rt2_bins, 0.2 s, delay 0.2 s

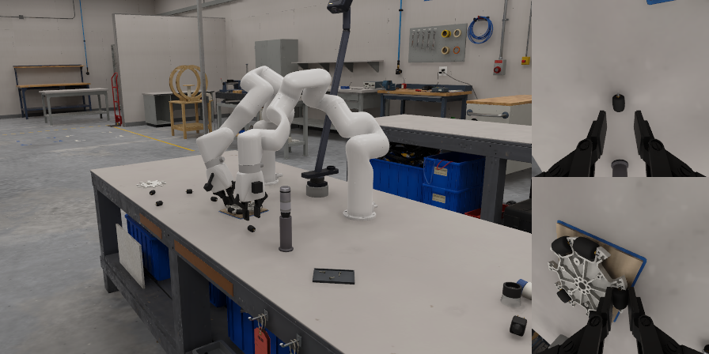R 423 -56 800, -20 32 -93, 42 -83 -37, 20. L 486 229 833, -1 0 -100, -100 -1 1, 37. Camera 1299 1582 1344, -53 -82 -24, -84 55 -2

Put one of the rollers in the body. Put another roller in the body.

0 128 128 128 128 128 128 255 128 128 128 128 128 128 148
